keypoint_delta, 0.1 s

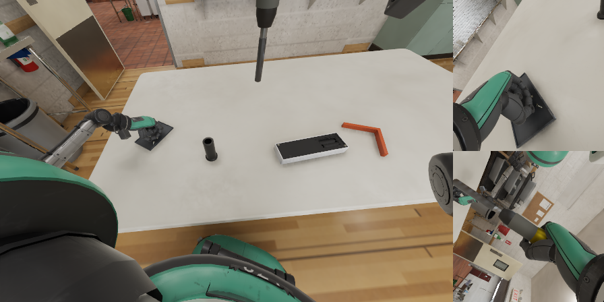R 16 -14 318, -58 12 81, -81 4 -59, 0, tips 36 65 102, 20 36 71, 5 35 69, -9 32 64, -22 31 61. L -335 494 438, 4 100 4, -64 6 -77, 0, tips 18 -39 106, 19 -52 108, 6 -44 70, -10 -41 63, -21 -39 57. Base. Head 20 46. Camera 497, -4 81 58, 100 5 0

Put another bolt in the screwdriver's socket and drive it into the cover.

R500499500500501499500501499t497504497i501508486m500511488r499511487l501508486 L500500500t501498499i500501499m500500500r500500500l500500500
